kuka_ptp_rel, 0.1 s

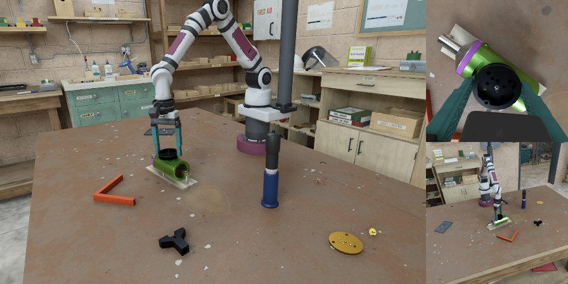R joints -3 34 104 -13 48 128, 403 22 88, 1 0 -100, -67 74 -1, 67. Camera 679 774 408, -48 -80 -35, -85 52 -3

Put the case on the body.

PTP_REL {A1 0.00, A2 0.20, A3 -0.06, A4 0.05, A5 -0.17, A6 0.05}
GRIP(56.8)
